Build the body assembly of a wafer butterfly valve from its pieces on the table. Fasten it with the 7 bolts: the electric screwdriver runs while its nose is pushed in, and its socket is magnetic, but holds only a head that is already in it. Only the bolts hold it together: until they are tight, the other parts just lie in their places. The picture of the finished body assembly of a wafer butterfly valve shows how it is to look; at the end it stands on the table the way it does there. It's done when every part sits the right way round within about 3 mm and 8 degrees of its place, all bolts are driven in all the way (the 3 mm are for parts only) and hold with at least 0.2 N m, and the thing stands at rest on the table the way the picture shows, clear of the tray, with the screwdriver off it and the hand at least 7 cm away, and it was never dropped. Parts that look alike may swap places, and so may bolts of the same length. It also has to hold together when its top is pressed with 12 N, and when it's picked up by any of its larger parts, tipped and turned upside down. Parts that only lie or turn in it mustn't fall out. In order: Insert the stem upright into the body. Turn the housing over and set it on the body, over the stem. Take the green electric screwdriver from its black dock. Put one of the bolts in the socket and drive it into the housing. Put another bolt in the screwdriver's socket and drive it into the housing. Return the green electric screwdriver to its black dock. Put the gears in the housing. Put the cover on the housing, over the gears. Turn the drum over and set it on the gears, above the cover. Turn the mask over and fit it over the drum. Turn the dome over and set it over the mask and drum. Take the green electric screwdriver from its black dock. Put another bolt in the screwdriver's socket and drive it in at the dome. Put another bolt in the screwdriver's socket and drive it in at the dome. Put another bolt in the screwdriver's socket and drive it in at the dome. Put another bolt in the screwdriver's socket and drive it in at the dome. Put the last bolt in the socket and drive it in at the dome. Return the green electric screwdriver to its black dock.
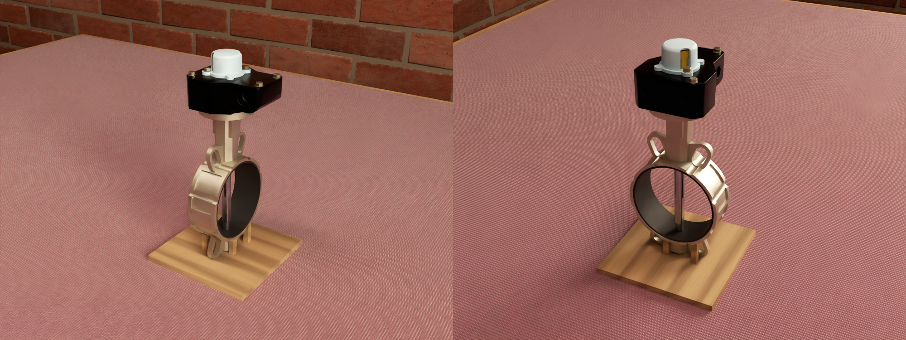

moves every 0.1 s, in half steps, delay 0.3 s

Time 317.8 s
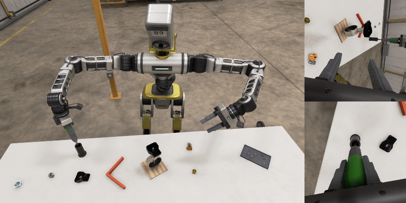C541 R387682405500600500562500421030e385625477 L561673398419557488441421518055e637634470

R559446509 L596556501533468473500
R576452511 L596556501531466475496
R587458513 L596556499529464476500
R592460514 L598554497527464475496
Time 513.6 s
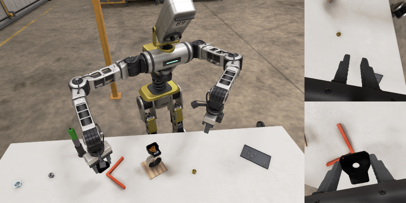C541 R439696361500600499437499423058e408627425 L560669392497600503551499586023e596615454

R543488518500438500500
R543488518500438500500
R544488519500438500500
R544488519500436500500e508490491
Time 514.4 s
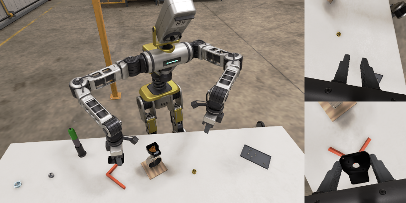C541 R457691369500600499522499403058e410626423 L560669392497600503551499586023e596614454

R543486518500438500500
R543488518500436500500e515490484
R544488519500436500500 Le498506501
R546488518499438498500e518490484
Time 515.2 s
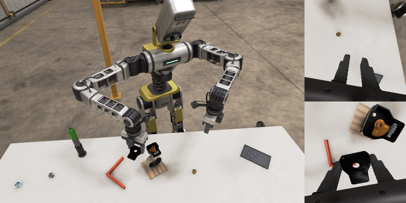C541 R478685377501600499595499469058e418624416 L560669392497600503551499586023e597614454

R543490521500438500500
R540494517500444500500
R532500513500452500500
R524508509500464500500e517494490
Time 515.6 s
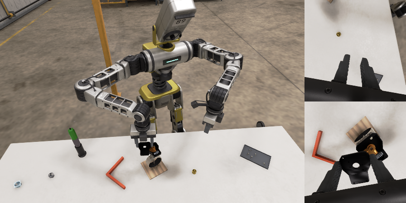C541 R487683381501600499599499510058e421623412 L560669392497600503551499586023e597614453

R515516506500478500500
R507518502500490500500
R503518500500496500500
R500514500
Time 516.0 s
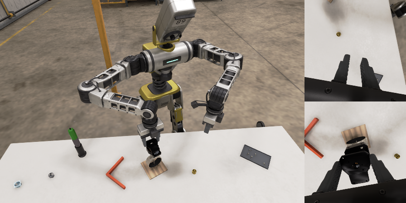C541 R494684385501600499588500547058e427622409 L561670392497600503551499586023e597615454

R500506500
hold
hold
hold
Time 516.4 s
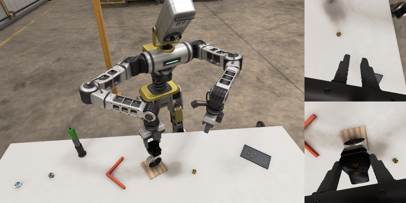C541 R495687385500600499587500550058e427623408 L560669392497600503551499586023e596615454

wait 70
R500502500
R498506501
R498510501
R498512501
R498510501
R498508501503500500500
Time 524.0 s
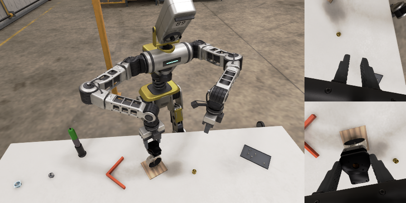C541 R495687385501600499587500550058e427623408 L560669392497600503551499586023e596615454

R500504500
R502502499500500500500
hold
R501502502
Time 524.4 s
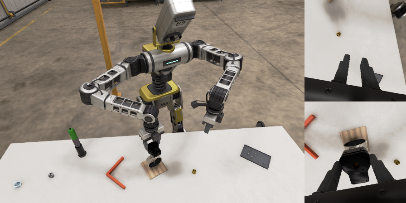C541 R494690385500600500587500550058e427624408 L560669392497600503551499586023e596615454

hold
R498500501
R497502500
hold
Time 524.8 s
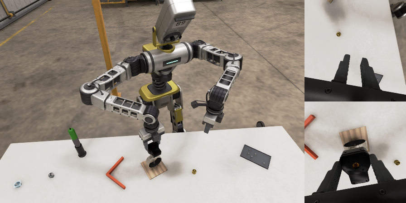C541 R495690385500600500587500550058e427624408 L560669392497600503551499586023e596615454

R499500498
R500500497
hold
R502500499
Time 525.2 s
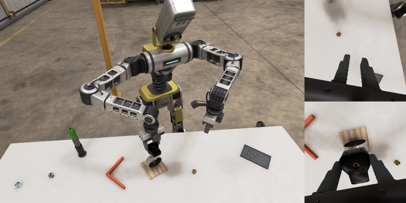C541 R494690385501600500587500550058e427624408 L560669392497600503551499586023e596615454

R503500500
hold
R501500502
R498500501
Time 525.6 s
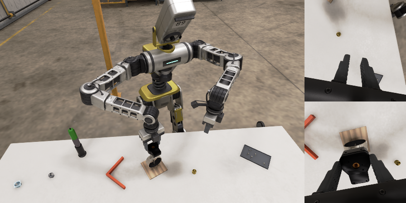C541 R495690385500600500587500550058e427624408 L560669392497600503551499586023e596615454

hold
hold
R500502500
hold
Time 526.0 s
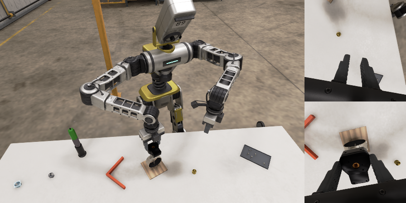C541 R495690385500600500587500550058e427624408 L560669392497600503551499586023e596615454

hold
hold
hold
hold
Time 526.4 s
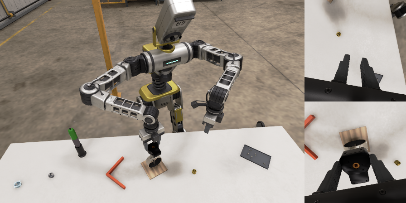C541 R495691385500600500587500550058e427624408 L560669392497600503551499586023e596615454

hold
hold
R500502500
R500504500
R500504500
R500504500
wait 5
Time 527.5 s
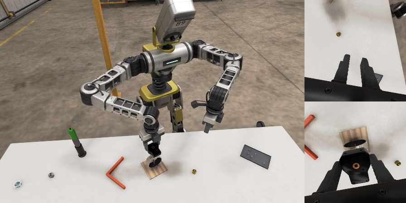C541 R495691385500600500587500550058e427624408 L560669392497600503551499586023e596615454

R500504500500500500515
R500504500500500500510
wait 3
R500490500
R500476500
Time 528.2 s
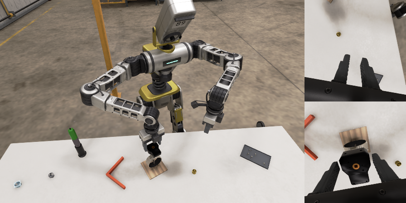C541 R495692385500600500587500550068e428625408 L560669392497600503551499586023e596615454

R500466500
R500462500
R500462500
R500464500
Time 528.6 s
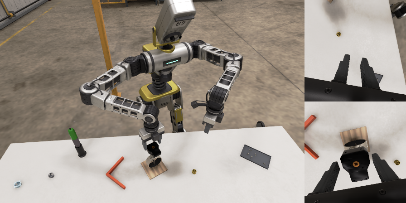C541 R494688385500600500587500550068e427624408 L560669392497600503551499586023e596615454

R500476500
R500492500
hold
hold
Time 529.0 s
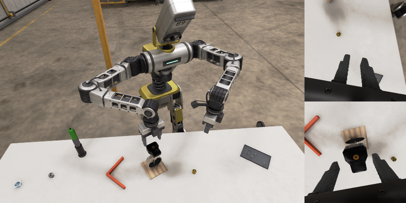C541 R494680385500600500587500550068e427622409 L560669392497600503551499586023e596615454

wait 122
R506502495500500500503 L505498506
R521508482500502500500 L518496524
R538516467500504500492 L533494541
R551522457500504500500e556498471 L547494553499500498500
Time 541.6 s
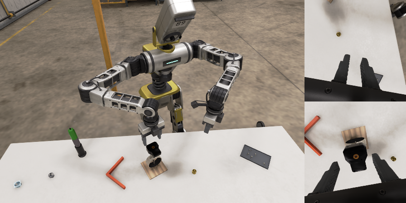C541 R495680385500600500587500550069e427621409 L561669392497600503551499586023e597615454

R560524453500504500493 L554494562
R563526451497504500500 L558492569500500500500
R567532456499506498496 L561490572500500500500
R569538466500506500500 L563490575499500498500e566488573
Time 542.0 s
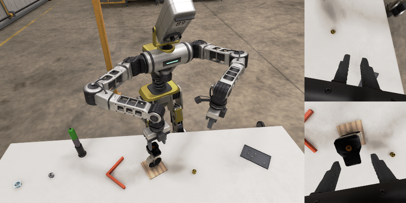C541 R502683379500600500588500548063e435621404 L567668400498600502551499586023e607614460

R570544480498506501497 L562492574
R572552496497506500500 L557492570
R572556506499504498497 L552492561500500500500
R573556511499504498500 L545494551
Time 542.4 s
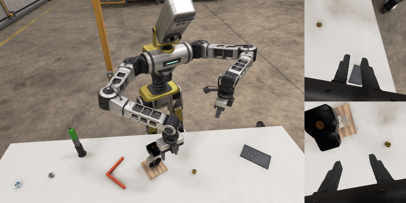C541 R516690369500600500590500544057e452624398 L580666415499600500551500586023e622612474

R572556514499506498497 L533496538
R571556515498506501500 L516498518502500499500
R564556515498504501500
R554552512499504498500
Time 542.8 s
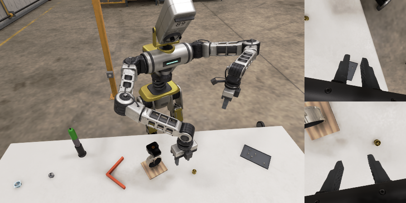C541 R535703370500600500591500540047e472632397 L593665430499600500551501586023e633613491

R540544507
R526536505
R515532504500502500503
R506526501
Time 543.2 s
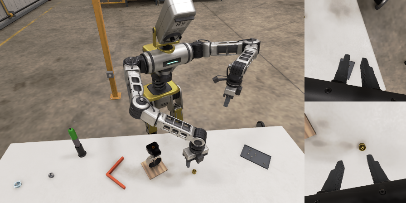C541 R547714373500600500593500537048e483638399 L594665431499600500551500586023e633613492

R502516499499500498494
hold
R500502500500500500500
R500500500
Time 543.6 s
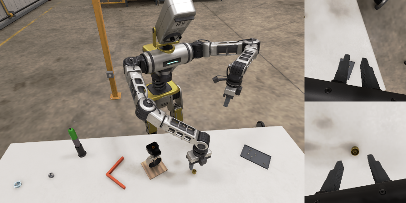C541 R550721374500600500593500536051e488643401 L594665431499600500551500586023e633613491

hold
hold
hold
hold
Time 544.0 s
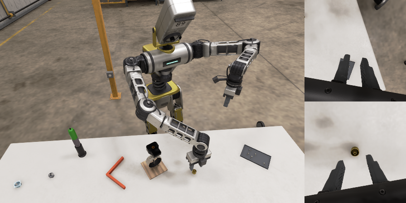C541 R550722374500600499593500536045e488643401 L594665431499600500551500586023e633613491

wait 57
R500502500500500500495
R500510500
R498520501500500500492
R500528503
R500530503500500500497
R500530503
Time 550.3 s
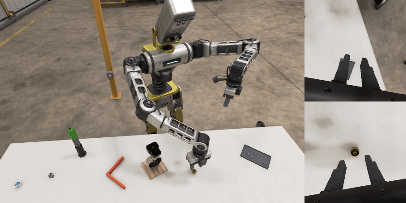C541 R550723374500600499593500536040e489644402 L594665431499600500551500586023e633613491

R498528501
R498524501
R500518500
R502514499
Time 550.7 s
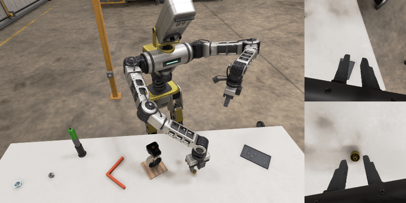C541 R550729374500600500593500536033e490647403 L594665431499600500551500586023e633613491

R500512500
hold
hold
R500500500500500500467
